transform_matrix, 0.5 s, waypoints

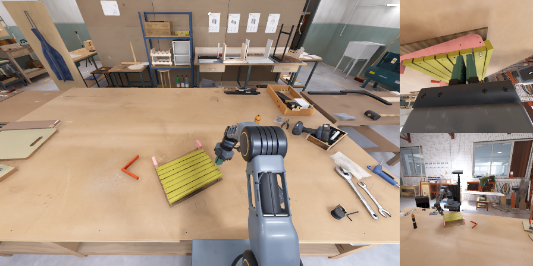R 542 65 858, -19 30 -94, -86 -50 1, 6. Base. Camera 25 167 1507, 76 1 -65, 1 -100 0
matrix: 0.468 -0.864 -0.187 0.542 -0.812 -0.504 0.295 0.065 -0.350 0.014 -0.937 0.858; gripper: 0.006
base: 0.000 0.000 0.000

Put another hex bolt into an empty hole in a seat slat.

matrix: 0.468 -0.864 -0.187 0.544 -0.812 -0.504 0.295 0.063 -0.349 0.013 -0.937 0.847; gripper: 0.000
